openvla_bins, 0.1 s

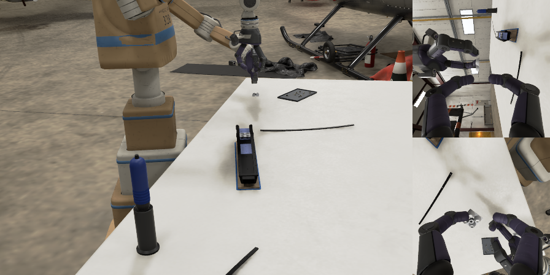R 153 -228 1585, 5 93 36, -63 -25 73, 40, tips 0 -29 130, 0 28 131. L 174 -244 1628, 2 37 -93, 5 93 37, 24, tips 0 21 130, 0 -20 131. Base. Camera 558, -6 -93 -37

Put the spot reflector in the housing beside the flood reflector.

128 128 128 128 128 128 80 128 128 128 128 128 128 128 128 128 128 128 128 48 128 128 128 128 128 128 129 129 128
